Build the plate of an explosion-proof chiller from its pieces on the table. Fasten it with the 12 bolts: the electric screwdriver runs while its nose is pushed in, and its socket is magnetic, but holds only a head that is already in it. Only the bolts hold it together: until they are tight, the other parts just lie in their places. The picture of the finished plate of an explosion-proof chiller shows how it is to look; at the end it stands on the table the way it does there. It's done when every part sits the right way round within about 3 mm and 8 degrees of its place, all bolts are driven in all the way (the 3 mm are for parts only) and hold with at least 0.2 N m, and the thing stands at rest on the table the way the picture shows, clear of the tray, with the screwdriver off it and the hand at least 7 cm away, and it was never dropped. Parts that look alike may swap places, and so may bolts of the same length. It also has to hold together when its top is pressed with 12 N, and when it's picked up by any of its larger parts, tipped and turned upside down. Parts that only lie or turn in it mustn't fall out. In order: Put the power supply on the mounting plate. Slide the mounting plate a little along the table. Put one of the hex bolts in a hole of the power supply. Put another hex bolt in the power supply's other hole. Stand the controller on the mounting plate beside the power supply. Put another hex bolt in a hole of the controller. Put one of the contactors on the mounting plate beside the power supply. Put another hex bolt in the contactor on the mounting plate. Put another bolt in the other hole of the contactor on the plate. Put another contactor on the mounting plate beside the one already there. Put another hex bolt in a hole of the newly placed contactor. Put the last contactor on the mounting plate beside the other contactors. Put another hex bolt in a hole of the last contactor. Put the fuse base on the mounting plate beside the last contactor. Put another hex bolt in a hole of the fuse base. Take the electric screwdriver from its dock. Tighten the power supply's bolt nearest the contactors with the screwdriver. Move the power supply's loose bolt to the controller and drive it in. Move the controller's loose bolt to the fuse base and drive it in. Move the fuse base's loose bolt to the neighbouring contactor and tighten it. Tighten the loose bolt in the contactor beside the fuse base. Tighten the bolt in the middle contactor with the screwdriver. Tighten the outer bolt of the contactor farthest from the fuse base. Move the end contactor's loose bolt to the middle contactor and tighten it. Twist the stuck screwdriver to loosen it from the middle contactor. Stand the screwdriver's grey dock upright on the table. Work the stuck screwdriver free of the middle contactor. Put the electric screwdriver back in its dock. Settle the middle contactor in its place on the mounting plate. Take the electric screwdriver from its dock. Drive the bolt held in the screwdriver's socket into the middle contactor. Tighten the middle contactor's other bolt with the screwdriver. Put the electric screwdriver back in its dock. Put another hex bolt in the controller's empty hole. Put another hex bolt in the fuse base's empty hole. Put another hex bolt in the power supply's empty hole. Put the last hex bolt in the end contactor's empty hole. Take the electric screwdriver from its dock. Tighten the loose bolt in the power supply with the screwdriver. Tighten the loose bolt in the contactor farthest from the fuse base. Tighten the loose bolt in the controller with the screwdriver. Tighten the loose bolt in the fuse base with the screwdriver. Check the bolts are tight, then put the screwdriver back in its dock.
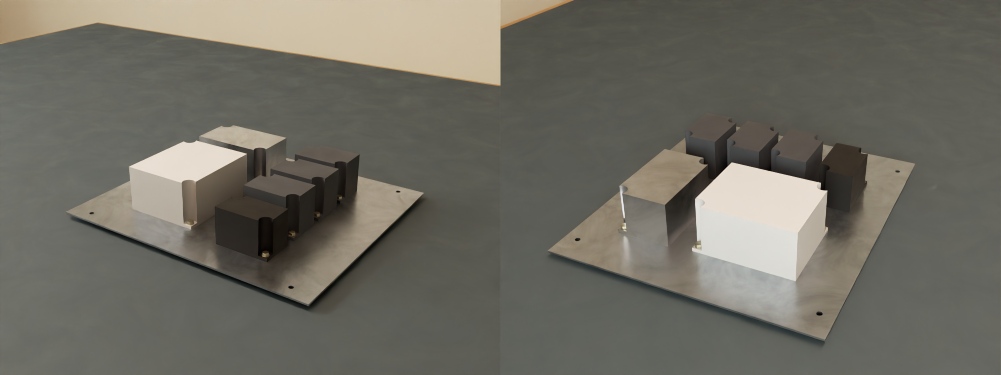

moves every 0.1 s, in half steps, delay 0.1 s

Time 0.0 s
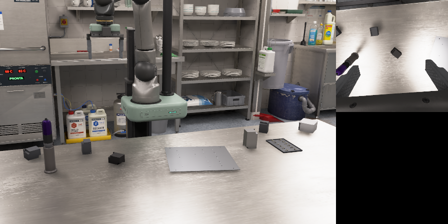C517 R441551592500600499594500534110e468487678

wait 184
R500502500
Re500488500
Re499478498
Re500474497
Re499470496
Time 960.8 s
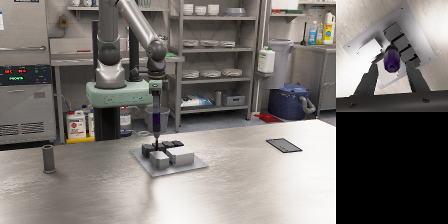C517 R491601578503600504505496600046e440484621

R501536502
R501540502
R501542502
R501540502
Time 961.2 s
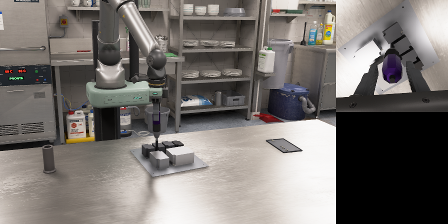C517 R491609579503600504505496600046e442486618

R501534502
R498528501
R498520501
R500514500
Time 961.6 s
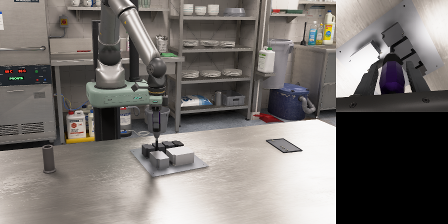C517 R491616579503600504505495600046e444490614

hold
hold
hold
hold
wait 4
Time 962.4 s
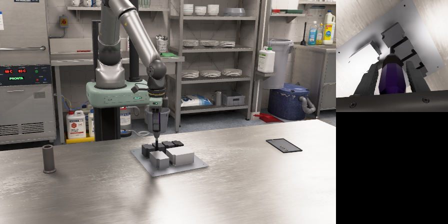C517 R491617579503600504505496600046e444491613

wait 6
R500500500500500500460
R500500500500500500460
R500500500500500500490
R500500500500500500490
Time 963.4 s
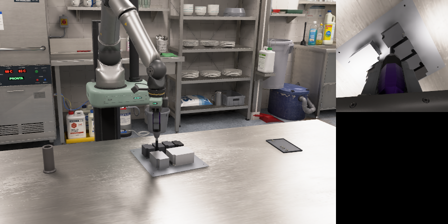C517 R491617579503600504505496600031e444491613

R500500500502500499490
hold
hold
hold
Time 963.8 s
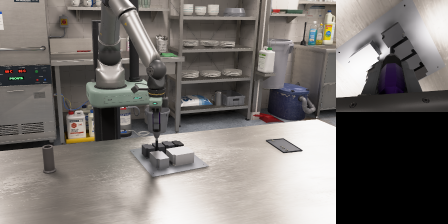C517 R491617579503600504505496600031e444491613

hold
hold
hold
hold
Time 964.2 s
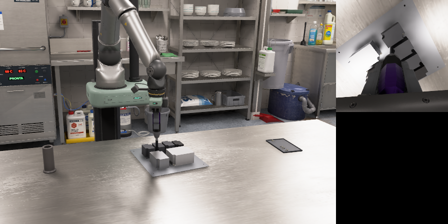C517 R491617579503600504505496600031e444491613

hold
hold
hold
hold
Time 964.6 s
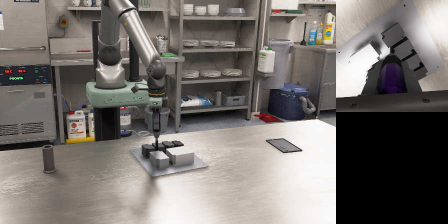C517 R491617579503600504505496600031e444491613

hold
hold
hold
hold
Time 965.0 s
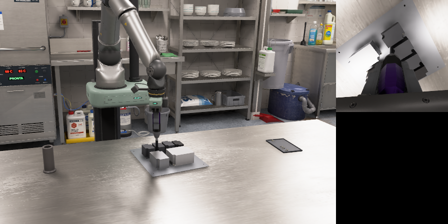C517 R491617579503600504505496600031e444491613

hold
hold
hold
hold
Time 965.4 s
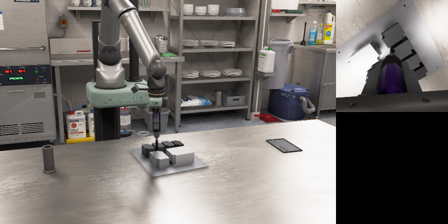C517 R491617579503600504505496600031e444491613

hold
hold
hold
hold
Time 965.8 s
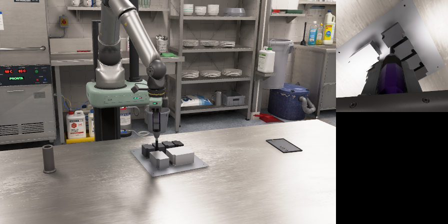C517 R491617579503600504505496600031e444491613

hold
hold
hold
hold
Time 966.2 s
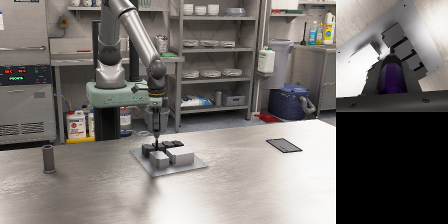C517 R491617579503600504505496600031e444491613

hold
hold
hold
hold
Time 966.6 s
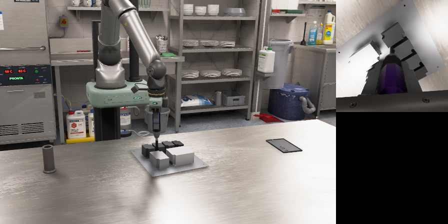C517 R491617579503600504505496600031e444491613

hold
hold
hold
hold
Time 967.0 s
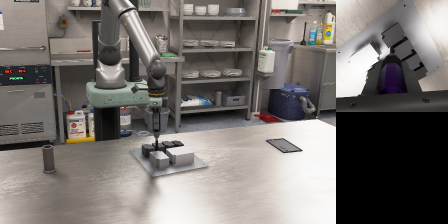C517 R491617579503600504505496600031e444491613

hold
hold
hold
hold
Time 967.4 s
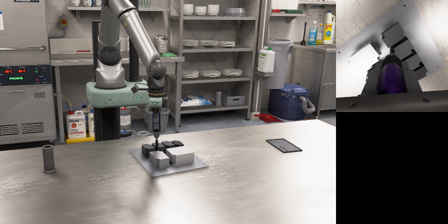C517 R491617579503600504505496600031e444491613

hold
hold
hold
hold
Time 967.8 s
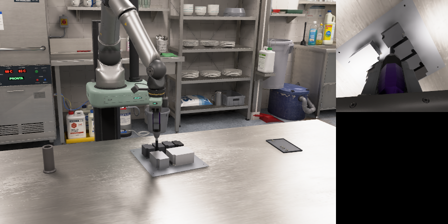C517 R491617579503600504505496600031e444491613

hold
hold
hold
hold
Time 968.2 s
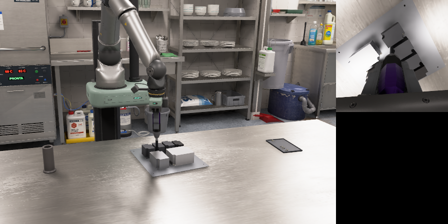C517 R491617579503600504505496600031e444491613

hold
hold
hold
hold
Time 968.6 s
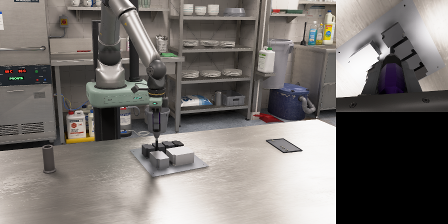C517 R491617579503600504505496600031e444491613

hold
hold
hold
hold
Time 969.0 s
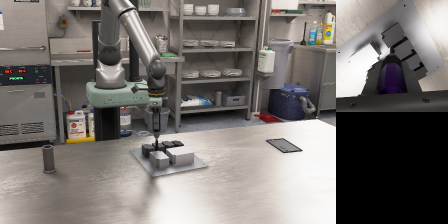C517 R491617579503600504505496600031e444491613

hold
hold
hold
hold
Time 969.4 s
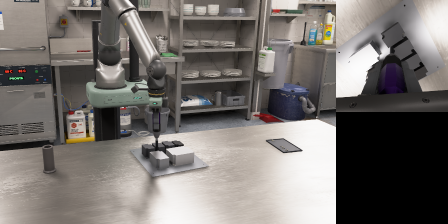C517 R491617579503600504505496600031e444491613

hold
hold
hold
hold
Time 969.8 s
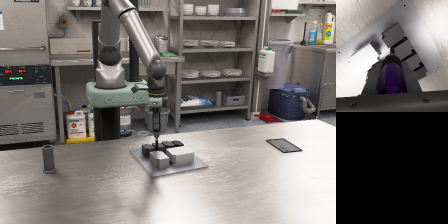C517 R491617579503600504505496600031e444491613

hold
hold
hold
hold
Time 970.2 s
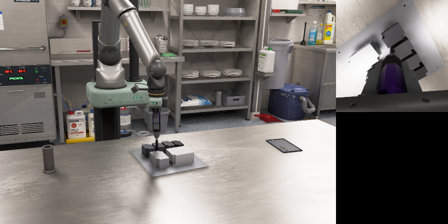C517 R491617579503600504505496600031e444491613

hold
hold
hold
hold
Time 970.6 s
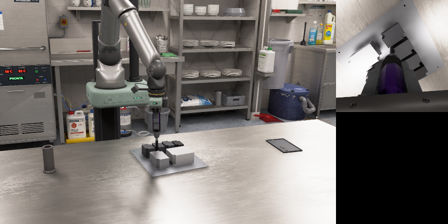C517 R491617579503600504505496600031e444491613

hold
hold
hold
hold
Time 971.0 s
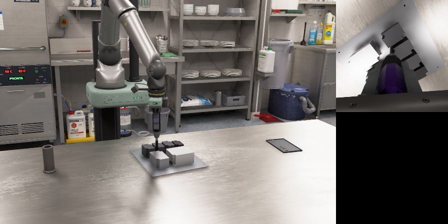C517 R491617579503600504505496600031e444491613

hold
hold
hold
hold
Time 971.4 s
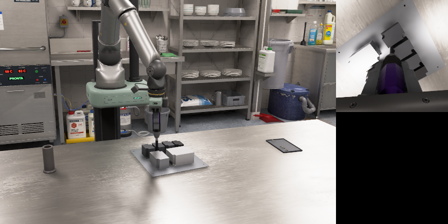C517 R491617579503600504505496600031e444491613

hold
hold
hold
hold
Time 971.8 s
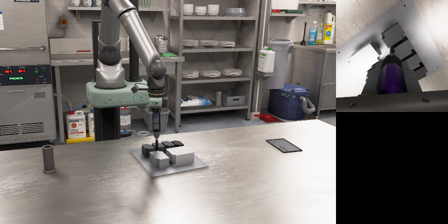C517 R491617579503600504505496600031e444491613

hold
hold
hold
hold
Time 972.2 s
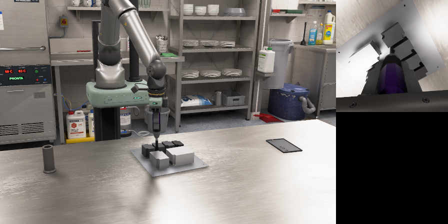C517 R491617579503600504505496600031e444491613

hold
R500500500500502500500
R500502500500504500500
R500502500500506500500
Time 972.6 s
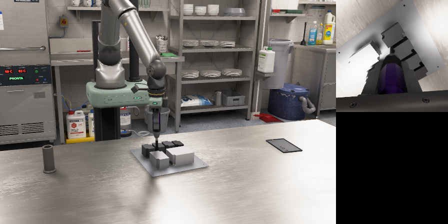C517 R491617579503600504506496600031e444491613

R500506500500510500500
R500508500500516500500
R500508500500518500500
R501510502500518500500
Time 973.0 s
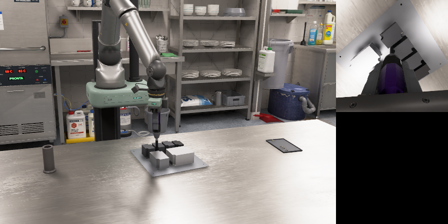C517 R492618579503600504515496599031e445491614

R501512502500520500500
R501512502500518500500
R501514502500516500500
R501516502500514500500
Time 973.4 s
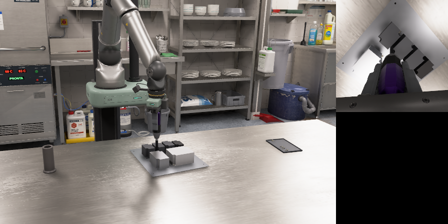C517 R492618579503600504528496596031e447491614

R501516502500510500500
hold
hold
hold
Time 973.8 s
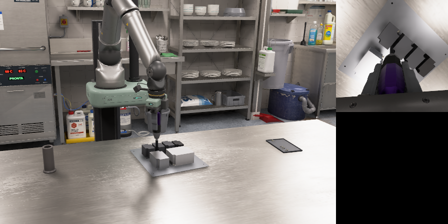C517 R492618579503600504533496594031e448491614

hold
hold
hold
hold
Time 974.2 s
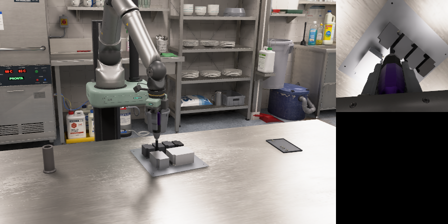C517 R492618579503600504533496594031e448491614

hold
hold
hold
hold
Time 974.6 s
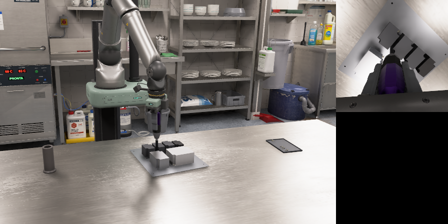C517 R492618579503600504533496594031e448491614

hold
hold
hold
hold
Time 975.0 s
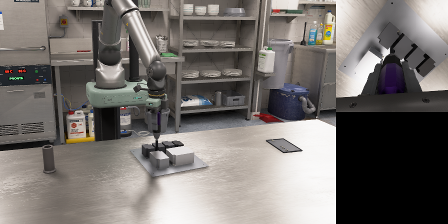C517 R492618579503600504533496594031e448491614

hold
hold
hold
hold
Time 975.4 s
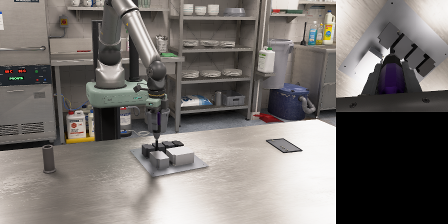C517 R492618579503600504533496594031e448491614

hold
hold
hold
hold
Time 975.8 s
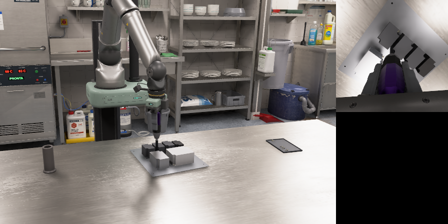C517 R492618579503600504533496594031e448491614

R500518500502500499500
hold
R499518498503500497500
R497518497505500496500
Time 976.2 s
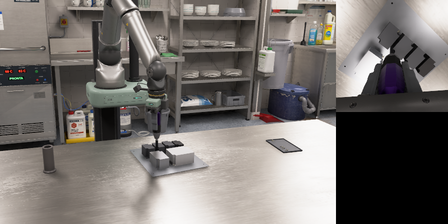C517 R492618578503600504533495594031e448491614

R499518496506500498500
R499518496506500498500
R497518497
R497518497505500496500
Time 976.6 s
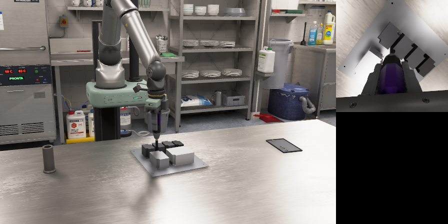C517 R492618578504600505533494594031e447491613

hold
R497518497506502498500
hold
hold
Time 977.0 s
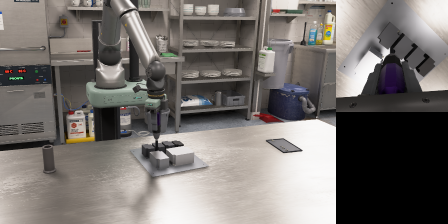C517 R492618578504600505534494594031e446491613

hold
hold
hold
hold
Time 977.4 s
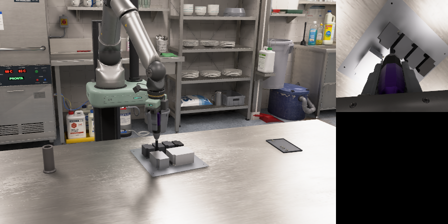C517 R492618578503600506534493594031e446492613

hold
hold
hold
hold
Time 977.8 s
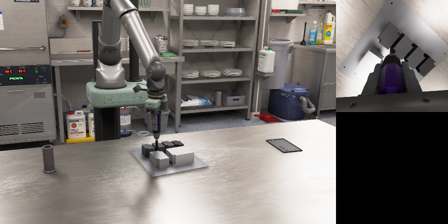C517 R492618578503600506534493594031e446492613

hold
hold
hold
hold
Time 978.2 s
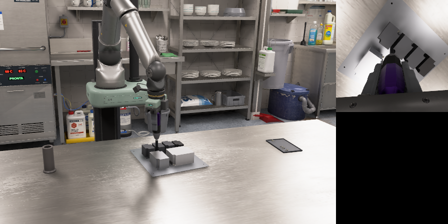C517 R492618578503600506534493594031e446492613

hold
hold
hold
hold
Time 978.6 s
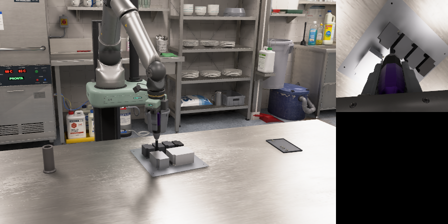C517 R492618578503600506534493594031e446492613

hold
hold
hold
hold
